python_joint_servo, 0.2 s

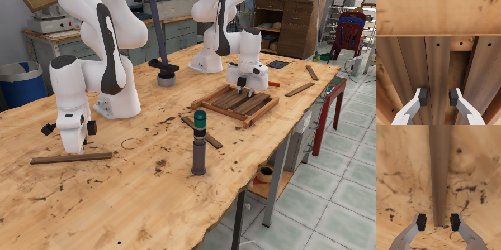R joints -57 10 -5 163 6 7 68, 218 -678 54, 0 -1 -100, -69 72 -1, 38. L joints 43 23 -3 138 5 18 -58, 438 50 46, 0 -1 -100, 100 -5 0, 33. Camera 935 -1072 560, -51 70 -50, 80 59 0
right.servo_j([-0.995, 0.173, -0.083, 2.843, 0.109, 0.123, 1.195])
right.gripper.move(0.038)
left.servo_j([0.746, 0.409, -0.048, 2.412, 0.094, 0.314, -1.009])
left.gripper.move(0.033)

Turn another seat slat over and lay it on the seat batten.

right.servo_j([-1.076, 0.239, -0.058, 2.806, 0.136, 0.095, 1.111])
